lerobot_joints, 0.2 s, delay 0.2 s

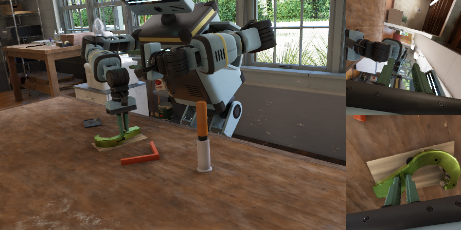R joints 126 -1 -109 80 -81 72 2, 489 63 812, 0 -1 -100, 98 -22 0, 12. L joints 143 61 -120 88 15 67 -10, 534 224 1103, -2 -100 0, 0 0 100, 38. Torso joints 360. Base. Camera 1262 1144 1264, -67 -68 -30, -70 71 -7
{"right_j1.pos": 125.7, "right_j2.pos": -1.1, "right_j3.pos": -109.2, "right_j4.pos": 80.2, "right_j5.pos": -81.0, "right_j6.pos": 72.2, "right_j7.pos": 1.7, "right_grip.pos": 11, "left_j1.pos": 142.9, "left_j2.pos": 60.5, "left_j3.pos": -119.7, "left_j4.pos": 88.4, "left_j5.pos": 15.4, "left_j6.pos": 67.2, "left_j7.pos": -10.1, "left_grip.pos": 34, "t1.pos": 359.9, "forward.pos": 0.0, "left.pos": 0.0, "turn_left.pos": 0.0}

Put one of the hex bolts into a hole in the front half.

{"right_j1.pos": 129.2, "right_j2.pos": 2.9, "right_j3.pos": -107.2, "right_j4.pos": 84.4, "right_j5.pos": -78.6, "right_j6.pos": 75.4, "right_j7.pos": 1.7, "right_grip.pos": 11, "left_j1.pos": 142.8, "left_j2.pos": 60.5, "left_j3.pos": -119.6, "left_j4.pos": 88.4, "left_j5.pos": 15.5, "left_j6.pos": 67.3, "left_j7.pos": -10.4, "left_grip.pos": 34, "t1.pos": 359.9, "forward.pos": 0.0, "left.pos": 0.0, "turn_left.pos": 0.0}
